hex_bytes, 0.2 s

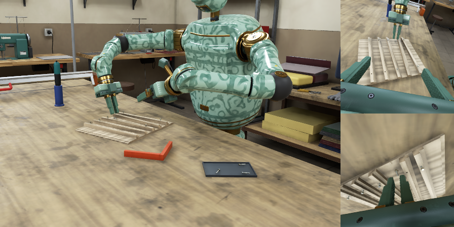R -235 396 1471, 29 90 -31, 73 -1 68, 13. L -52 278 1240, -52 45 73, 81 0 58, 110. Base. Camera 439, 0 26 96, 100 -2 0

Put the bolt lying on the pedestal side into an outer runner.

83D80188D807800812E85800800800800800800005800800800
